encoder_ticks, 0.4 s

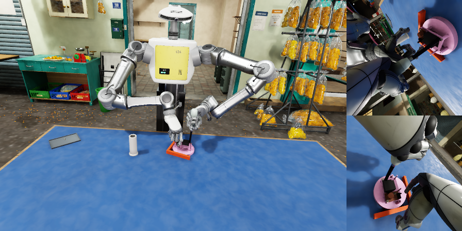R joints 48 26 -74 117 26 -82 65, 501 47 54, -11 -7 -99, 86 50 -13, 43, tips 12 10 131, 17 92 132, 7 47 80, -11 43 71. L joints 70 61 -122 123 -56 -63 44, 551 150 170, 99 7 -14, -6 99 10, 0, tips 19 -51 133, 17 -65 134, 7 -40 77, -10 -36 72. Torso joints 725. Base. Camera 1391 39 628, -90 -1 -43, -3 100 5
2596,2349,1200,3378,2345,1110,2782,43,12,10,131,17,92,132,7,47,80,-11,43,71,2839,2745,656,3452,1408,1331,2554,0,19,-51,133,17,-65,134,7,-40,77,-10,-36,72,725,0,0,2048

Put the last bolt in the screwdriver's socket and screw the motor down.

2597,2349,1201,3378,2346,1109,2782,44,12,10,131,17,92,132,7,47,80,-11,43,71,2832,2737,659,3446,1400,1315,2544,0,18,-54,132,17,-64,133,7,-42,75,-10,-40,66,724,0,0,2048
